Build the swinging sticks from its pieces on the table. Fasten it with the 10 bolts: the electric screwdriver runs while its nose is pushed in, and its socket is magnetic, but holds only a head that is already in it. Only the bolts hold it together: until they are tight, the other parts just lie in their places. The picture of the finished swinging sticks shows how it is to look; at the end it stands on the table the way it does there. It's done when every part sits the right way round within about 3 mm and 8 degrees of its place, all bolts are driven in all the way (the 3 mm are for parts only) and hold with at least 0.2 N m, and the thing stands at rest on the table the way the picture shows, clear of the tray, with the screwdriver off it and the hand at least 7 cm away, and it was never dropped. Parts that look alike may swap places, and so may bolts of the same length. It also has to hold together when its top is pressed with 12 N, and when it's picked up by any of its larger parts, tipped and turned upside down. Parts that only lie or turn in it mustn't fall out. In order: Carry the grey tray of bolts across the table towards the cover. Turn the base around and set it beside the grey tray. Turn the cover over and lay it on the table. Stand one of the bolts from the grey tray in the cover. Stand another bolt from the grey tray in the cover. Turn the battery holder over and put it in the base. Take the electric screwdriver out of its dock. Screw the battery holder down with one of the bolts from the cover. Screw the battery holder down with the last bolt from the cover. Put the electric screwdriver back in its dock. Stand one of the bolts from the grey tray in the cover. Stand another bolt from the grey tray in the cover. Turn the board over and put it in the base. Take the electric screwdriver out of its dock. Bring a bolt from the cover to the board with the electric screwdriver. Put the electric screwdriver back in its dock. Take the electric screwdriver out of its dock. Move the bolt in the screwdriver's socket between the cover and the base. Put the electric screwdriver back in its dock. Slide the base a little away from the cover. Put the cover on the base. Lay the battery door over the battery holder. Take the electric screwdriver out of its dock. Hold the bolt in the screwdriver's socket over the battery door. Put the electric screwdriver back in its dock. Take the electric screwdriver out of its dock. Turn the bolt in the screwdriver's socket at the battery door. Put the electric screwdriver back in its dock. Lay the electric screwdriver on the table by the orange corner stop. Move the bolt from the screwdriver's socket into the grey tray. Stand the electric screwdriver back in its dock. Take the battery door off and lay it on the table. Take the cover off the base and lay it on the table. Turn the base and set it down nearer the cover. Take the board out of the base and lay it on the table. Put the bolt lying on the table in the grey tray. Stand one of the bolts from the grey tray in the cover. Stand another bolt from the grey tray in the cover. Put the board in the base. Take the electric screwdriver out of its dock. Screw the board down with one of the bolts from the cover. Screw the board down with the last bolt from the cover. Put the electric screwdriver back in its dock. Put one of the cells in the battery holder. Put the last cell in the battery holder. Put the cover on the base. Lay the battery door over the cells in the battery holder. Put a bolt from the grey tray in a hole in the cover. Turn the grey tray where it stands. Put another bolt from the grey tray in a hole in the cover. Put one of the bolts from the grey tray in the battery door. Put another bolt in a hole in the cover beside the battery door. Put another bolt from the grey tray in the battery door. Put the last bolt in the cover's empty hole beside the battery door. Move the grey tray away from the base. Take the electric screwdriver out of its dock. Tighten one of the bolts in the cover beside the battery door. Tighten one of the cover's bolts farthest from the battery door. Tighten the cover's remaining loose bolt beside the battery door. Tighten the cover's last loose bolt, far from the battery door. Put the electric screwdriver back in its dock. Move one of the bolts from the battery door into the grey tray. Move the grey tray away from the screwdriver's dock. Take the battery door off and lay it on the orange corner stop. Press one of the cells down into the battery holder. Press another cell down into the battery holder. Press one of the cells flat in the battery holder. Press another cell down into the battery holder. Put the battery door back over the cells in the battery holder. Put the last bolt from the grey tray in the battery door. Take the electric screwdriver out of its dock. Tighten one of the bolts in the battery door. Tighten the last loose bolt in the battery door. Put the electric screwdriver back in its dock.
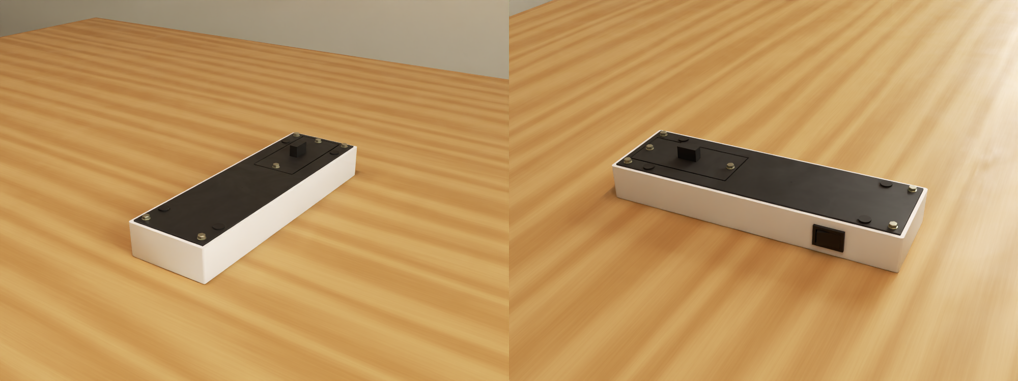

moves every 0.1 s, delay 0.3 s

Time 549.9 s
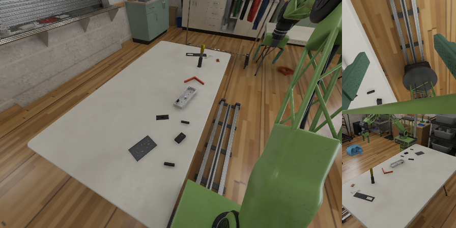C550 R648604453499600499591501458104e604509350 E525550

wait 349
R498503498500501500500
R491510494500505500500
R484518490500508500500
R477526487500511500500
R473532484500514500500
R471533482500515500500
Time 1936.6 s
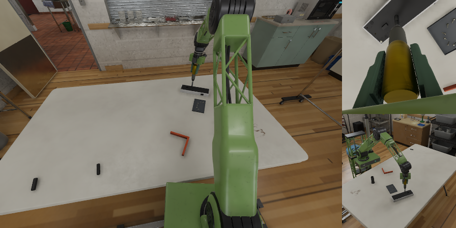C548 R545641490490599488577501436034e550524395 E502548

hold
hold
hold
hold
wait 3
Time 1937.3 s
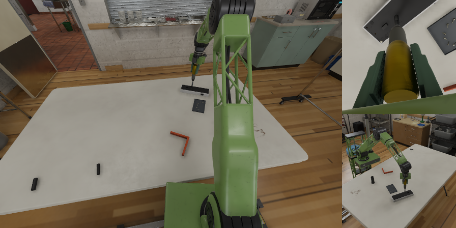C548 R545641490490599488577501436034e550524395 E502548

hold
hold
hold
hold
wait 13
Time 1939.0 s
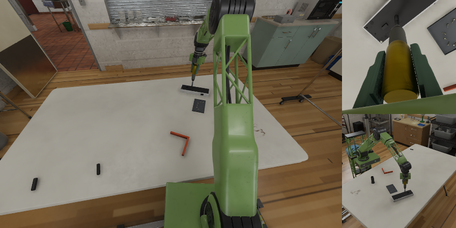C548 R545641490490599488577501436034e550524395 E502548

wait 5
R499498500
R499496500
R500495501
hold
hold
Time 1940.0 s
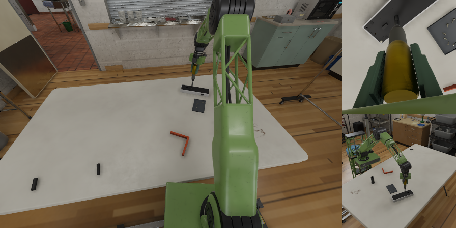C548 R545641490490599488577501436034e550524395 E502548

hold
hold
hold
hold
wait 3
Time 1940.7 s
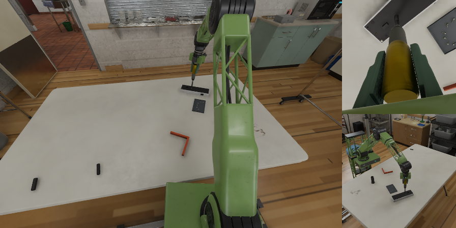C548 R545640491490599488577501436034e550524395 E502548

hold
hold
hold
hold
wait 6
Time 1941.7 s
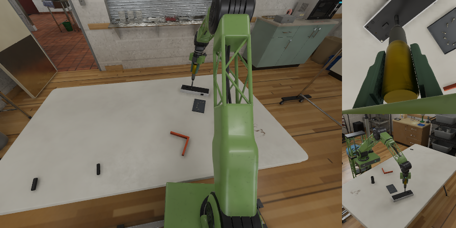C548 R545640491490599488577501436034e550524395 E502548

hold
hold
hold
hold
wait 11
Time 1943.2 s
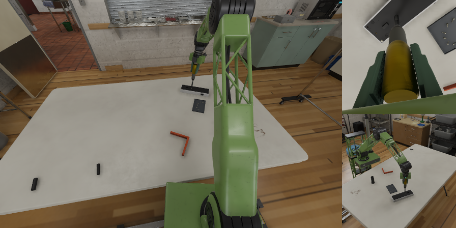C548 R545640491490599488577501436034e550524395 E502548

hold
hold
hold
hold
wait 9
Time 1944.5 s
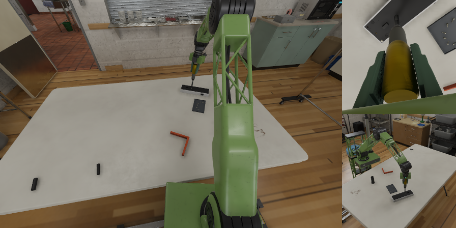C548 R545640491490599488577501436034e550524395 E502548

hold
hold
hold
hold
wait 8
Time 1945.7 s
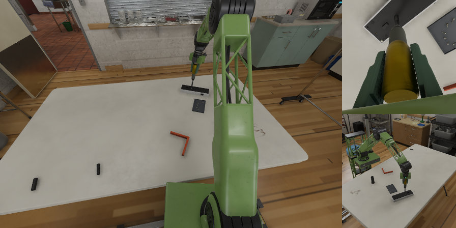C548 R545640491490599488577501436034e550524395 E502548

hold
hold
hold
hold
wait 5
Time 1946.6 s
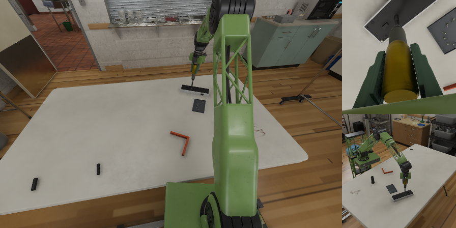C548 R545640491490599488577501436034e550524395 E502548

hold
hold
hold
hold
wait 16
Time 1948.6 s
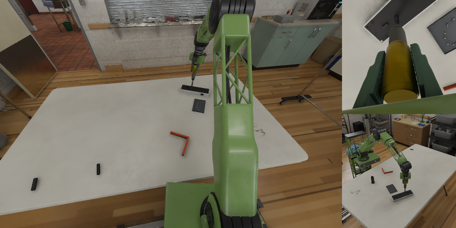C548 R545640491490599488577501436034e550524395 E502548

hold
hold
hold
hold
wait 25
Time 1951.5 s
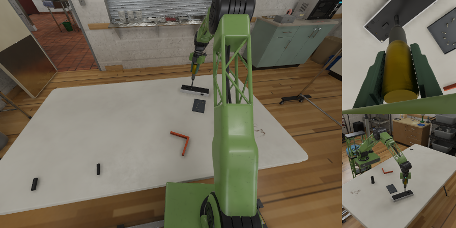C548 R545640491490599488577501436034e550524395 E502548

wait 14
R501500499
hold
R500501500
R500501500
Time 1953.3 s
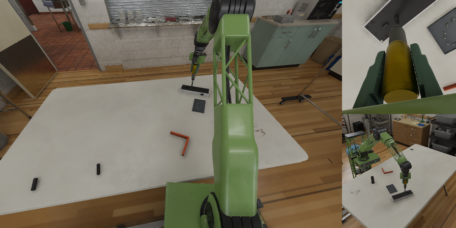C548 R545640491490599488577501436034e550524395 E502548

R500502500
hold
R500500500
hold
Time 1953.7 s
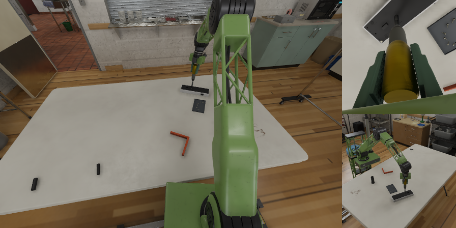C548 R545641491489599488577501436034e550524395 E502548

hold
hold
hold
hold
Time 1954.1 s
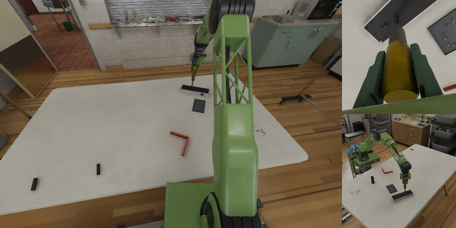C548 R545642491490599488577501436034e550524395 E502548

hold
hold
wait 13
R499499500
hold
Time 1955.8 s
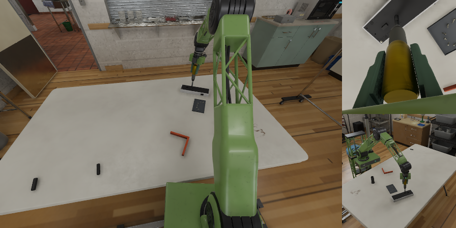C548 R545642491490599488577501436034e550524395 E502548

hold
hold
hold
hold
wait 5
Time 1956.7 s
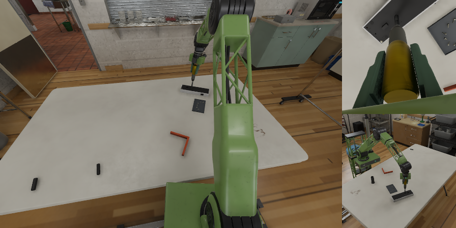C548 R545642491490599488577501436034e550524395 E502548

hold
R500500500
R500500499
hold
R500499500
R500500500500501500500
R500500500500504500500
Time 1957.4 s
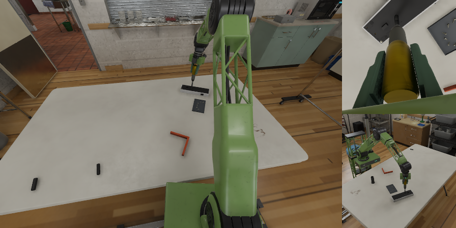C548 R545642490490599488577501436034e550524395 E502548

R500499500500506500500
R500499500500505500500
R500499500500505499500
R499499501500506499500
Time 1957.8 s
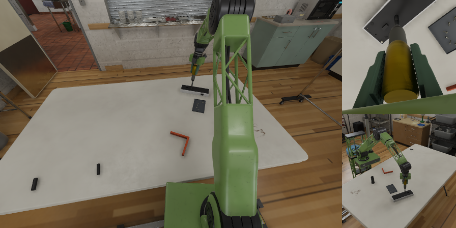C548 R545642490489599489574501433034e550524395 E502548

R500500501500506500500
R501500501500505500500
R501499500500505500500
R500499498500506499500
